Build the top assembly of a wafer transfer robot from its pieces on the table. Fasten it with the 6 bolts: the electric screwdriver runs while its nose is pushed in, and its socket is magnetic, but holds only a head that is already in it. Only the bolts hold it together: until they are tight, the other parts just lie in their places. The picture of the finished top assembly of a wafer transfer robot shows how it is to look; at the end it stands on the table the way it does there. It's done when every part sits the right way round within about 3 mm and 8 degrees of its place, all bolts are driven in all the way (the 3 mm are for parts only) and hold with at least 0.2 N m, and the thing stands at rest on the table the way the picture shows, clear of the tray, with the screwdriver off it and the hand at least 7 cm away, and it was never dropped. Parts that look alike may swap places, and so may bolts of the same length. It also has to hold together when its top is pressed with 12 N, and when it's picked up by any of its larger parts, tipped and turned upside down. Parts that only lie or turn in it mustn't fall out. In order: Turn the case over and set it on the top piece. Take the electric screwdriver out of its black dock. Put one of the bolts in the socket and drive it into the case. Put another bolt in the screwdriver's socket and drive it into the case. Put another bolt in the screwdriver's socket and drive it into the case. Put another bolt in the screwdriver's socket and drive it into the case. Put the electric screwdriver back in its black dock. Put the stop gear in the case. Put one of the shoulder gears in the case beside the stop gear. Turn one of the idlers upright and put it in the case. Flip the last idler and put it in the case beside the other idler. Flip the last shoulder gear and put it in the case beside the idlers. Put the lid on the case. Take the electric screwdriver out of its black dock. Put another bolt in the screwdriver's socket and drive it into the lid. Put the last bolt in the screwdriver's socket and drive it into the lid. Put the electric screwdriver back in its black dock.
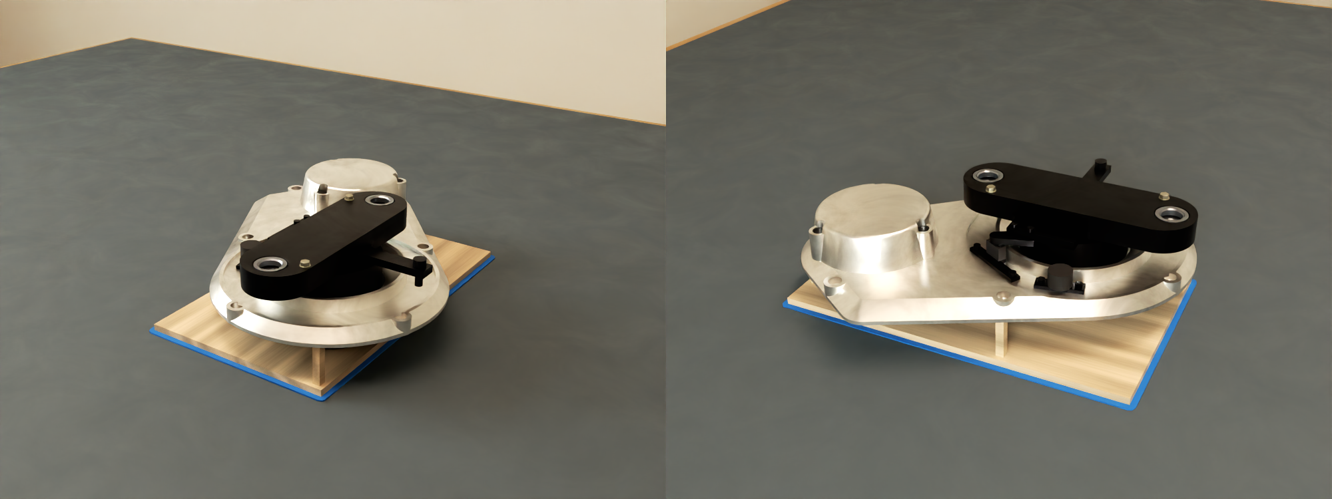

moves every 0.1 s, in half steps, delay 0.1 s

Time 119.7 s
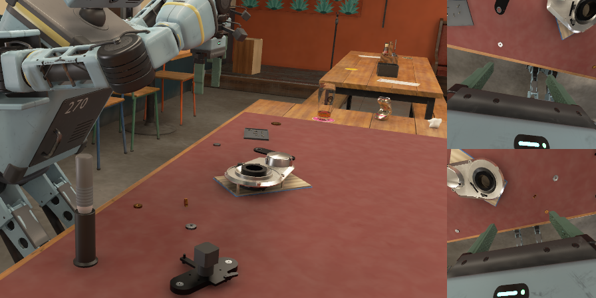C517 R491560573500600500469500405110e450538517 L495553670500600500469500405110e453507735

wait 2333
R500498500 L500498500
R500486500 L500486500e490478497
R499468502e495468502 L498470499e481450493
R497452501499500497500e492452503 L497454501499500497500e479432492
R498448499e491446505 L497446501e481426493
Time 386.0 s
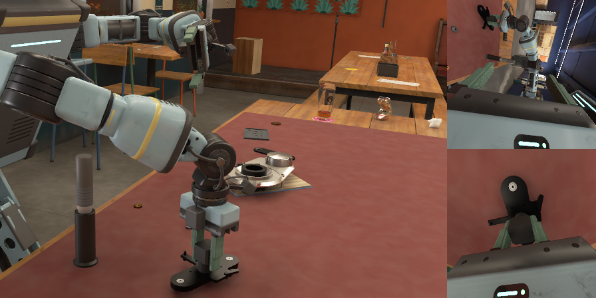C517 R497623472500600500571500430037e427540454 L480544570490525404486404477110e435532682

R496444518525518494500
R493442528537528491500
R491446533546534491500e457490437
R490446535552534494500
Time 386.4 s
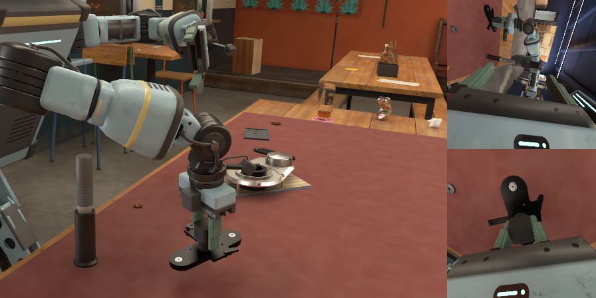C517 R496614476505598517562510422037e422537446 L480544570490525404486404477110e435532682

R489444537555534496500
R489446537557534501500e456518450
R489444537556532503500 L500502496498500499460
R489442537557528506500 L503508479497502501460
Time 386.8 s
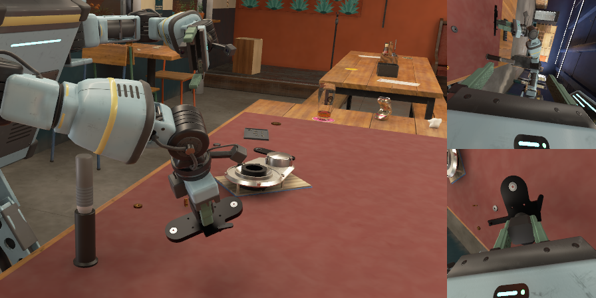C517 R494602484517584552541542419037e413538433 L480544570490525404486404477110e435532682

R489440537558526508500 L511516459496504505460
R487442536561524512500 L519526434492508507470
R486444538561520512500 L524534418489508508500
R486444538562516514500e466568492 L525544412488508507500
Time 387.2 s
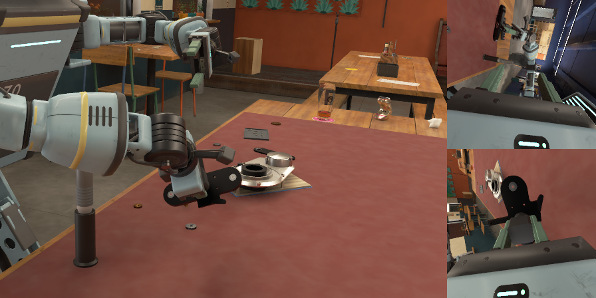C517 R491590492526556578522575438037e404546427 L482547562486521403488403481063e443533676

R484444537561514516500e467584504 L523548416488510507500
R484446537561510516500e470592516 L523552420489510508500e551580422
R487448536557506514500e476590526 L522556422489510508500e540592417
R493462537543504512500e490572531 L521564424488510510500e529598412
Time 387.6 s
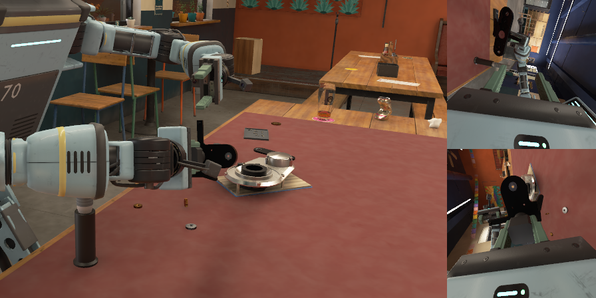C517 R488578500531520593507597477037e397563427 L487558543477511403493401490062e457547660

R500470538528502507500 L521560426489508508500e517592410
R504482533514500503500e507528526 L513550433490506506500e507578417
R504494524 L504536442493504505500e501560429
R503498512 L499518457
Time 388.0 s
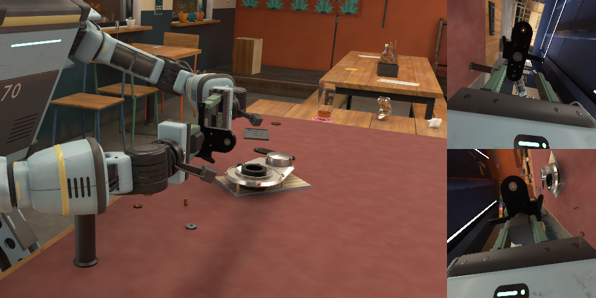C517 R488573508531501595500600499037e397574433 L492570526470502405499400499062e462567641

L495504473500500500500e501518476
L496502489
R498498499
R498496499503500499500
